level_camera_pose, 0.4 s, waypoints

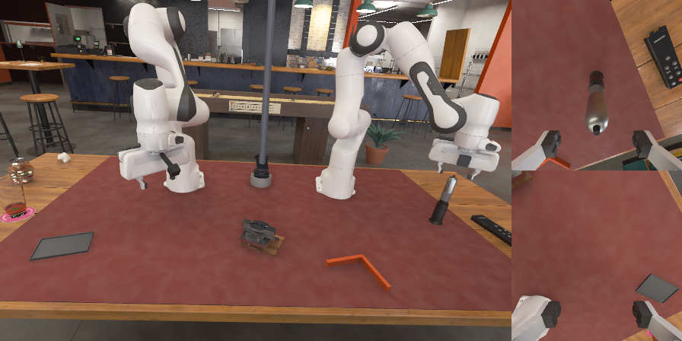R -270 376 720, 0 100 0, -69 0 -73, 80. L 776 374 906, 0 100 0, 88 0 -48, 80. Camera 597, 3 41 91, 100 -6 0
R432594430500600500431500427080 L694594476500600500588500452080

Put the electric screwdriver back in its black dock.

L694585477500600500588500452079
